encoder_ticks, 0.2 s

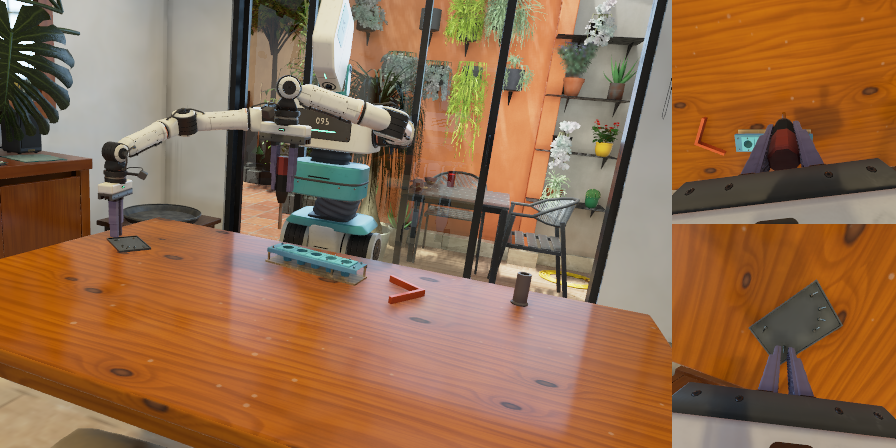R joints 78 58 -99 54 -84 71 -110, 510 -534 31, 0 0 -100, 96 27 0, 12. L joints 96 12 -79 71 -88 104 61, 519 49 271, -1 0 -100, 2 -100 -1, 34. Torso joints 360. Base. Camera 1725 634 500, -92 -32 -23, -35 93 10
2939,2707,924,2663,1093,2861,797,12,3142,2187,1144,2850,1049,3228,2738,34,360,0,0,2048

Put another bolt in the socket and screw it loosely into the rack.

2936,2709,923,2675,1091,2855,807,12,3143,2187,1145,2850,1049,3230,2739,0,360,0,0,2048
